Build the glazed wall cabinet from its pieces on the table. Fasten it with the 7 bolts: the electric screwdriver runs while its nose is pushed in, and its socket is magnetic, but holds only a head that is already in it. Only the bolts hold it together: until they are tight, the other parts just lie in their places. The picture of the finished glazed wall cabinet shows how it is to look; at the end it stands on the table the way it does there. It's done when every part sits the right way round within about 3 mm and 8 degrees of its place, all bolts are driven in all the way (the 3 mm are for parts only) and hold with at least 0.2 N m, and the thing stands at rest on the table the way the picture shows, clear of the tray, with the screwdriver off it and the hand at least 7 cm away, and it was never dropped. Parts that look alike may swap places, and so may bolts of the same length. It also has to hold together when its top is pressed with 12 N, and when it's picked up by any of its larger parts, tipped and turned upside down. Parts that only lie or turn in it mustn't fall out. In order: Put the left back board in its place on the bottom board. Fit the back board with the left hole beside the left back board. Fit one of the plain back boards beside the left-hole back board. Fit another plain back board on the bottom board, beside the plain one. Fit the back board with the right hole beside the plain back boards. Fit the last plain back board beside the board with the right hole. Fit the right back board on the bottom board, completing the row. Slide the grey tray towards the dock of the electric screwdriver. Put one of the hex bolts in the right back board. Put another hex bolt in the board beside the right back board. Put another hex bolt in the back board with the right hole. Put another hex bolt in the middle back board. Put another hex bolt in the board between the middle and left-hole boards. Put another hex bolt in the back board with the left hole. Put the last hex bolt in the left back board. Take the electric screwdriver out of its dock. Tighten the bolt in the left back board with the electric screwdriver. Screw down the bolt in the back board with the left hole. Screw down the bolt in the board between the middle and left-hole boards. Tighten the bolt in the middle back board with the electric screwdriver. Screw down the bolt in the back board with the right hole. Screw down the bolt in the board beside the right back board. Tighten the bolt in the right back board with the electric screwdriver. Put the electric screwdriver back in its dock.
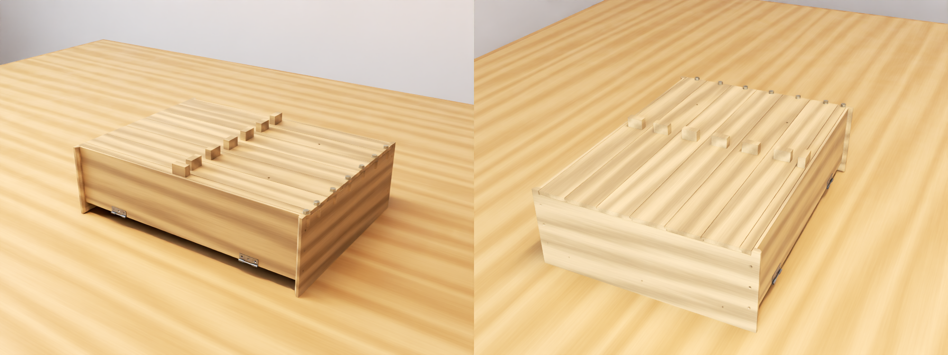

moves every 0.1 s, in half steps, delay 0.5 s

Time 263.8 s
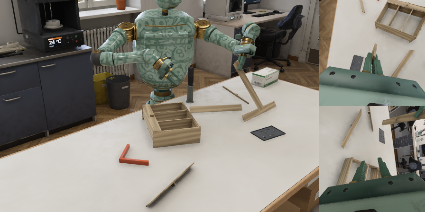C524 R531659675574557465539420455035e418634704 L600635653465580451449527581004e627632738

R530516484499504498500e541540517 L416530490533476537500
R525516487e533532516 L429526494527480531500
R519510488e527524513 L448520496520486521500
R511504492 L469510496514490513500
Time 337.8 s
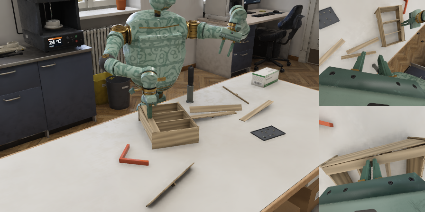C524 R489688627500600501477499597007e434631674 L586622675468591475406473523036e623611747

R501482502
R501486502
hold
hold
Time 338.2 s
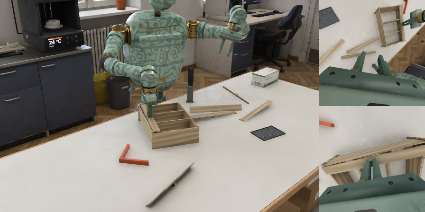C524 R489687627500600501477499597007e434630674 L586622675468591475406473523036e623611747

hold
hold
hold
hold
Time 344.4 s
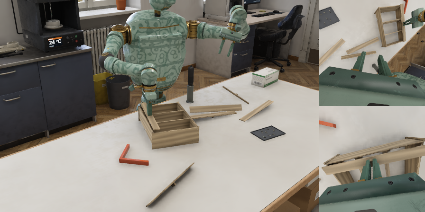C524 R489685626500600502476498597007e434629673 L586622675468591475406473523036e623611747

hold
hold
hold
hold
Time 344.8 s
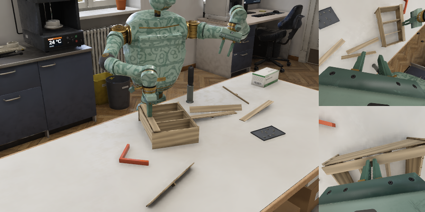C524 R489686626500600502476499597007e434630673 L586622675468591475406473523036e623611747

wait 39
R499502503499498498500
R499504503
R498504501
R500502500
R500502500
R498502501
hold
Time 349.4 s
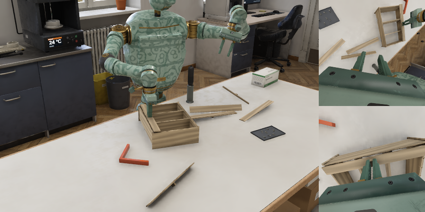C524 R489687626501600501475499597007e434630674 L586622675468591475406473523036e623611747

R498500501
R497500499
R497500499
R498500501
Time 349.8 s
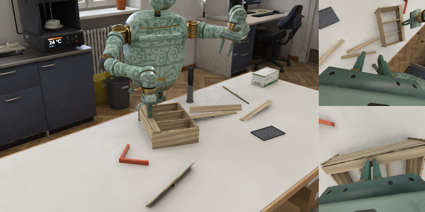C524 R489688626501600501475499597007e434631674 L586622675468591475406473523036e623611747

R498500501
R498500501
hold
hold
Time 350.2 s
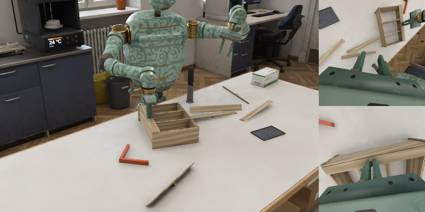C524 R489688626501600501475499597007e434631674 L586622675468591475406473523036e623611747

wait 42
R499498503500500500515
hold
R501498502
hold
hold
hold
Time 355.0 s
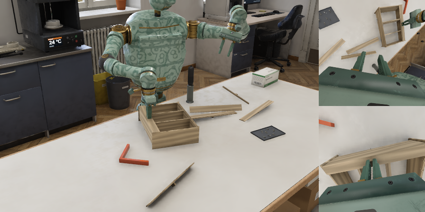C524 R488688626501600501475499597011e434631674 L586622675468591475406473523036e623611747

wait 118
R500496500 L497504499500502500505
R498486501 L489518497500510496500
R499474503 L481538494502520490505
R497460504 L471558492502530486500
R495454512500496500500 L463576490502538483505
R483458532500492500500 L461588486504542482500
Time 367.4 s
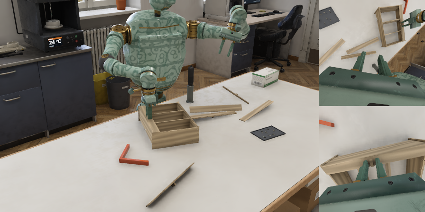C524 R488688626501600501475499597022e434631674 L586622675468591475406473523036e623611747

R472468551500488500500 L460594485503544480504e460554462
R466478565500484500500 L459596486502546478500
R464484573502482499500 L459594486502546478505
R462486574503482501500 L459592486502546478500
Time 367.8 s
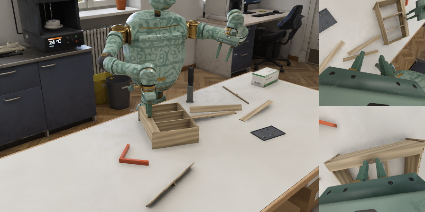C524 R488682627501600501475499597022e432627673 L581632674471594481410480538048e619617742

R464486569503484501500 L459590483502544478504
R469488561503486501500 L461586482503542480500e441554470
R475490551502488499500 L468578485502538483500
R480494540502490499500 L476560488502530486500
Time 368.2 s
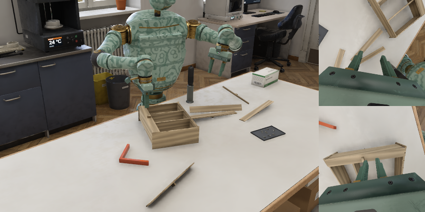C524 R483676638501600500465501594022e418625676 L573652670481598492425491566057e610628735

R486494530503492501500 L485538492500520491500
R493496517501496502500 L492518497500510496500
R498498505 L498504501499502498506
hold
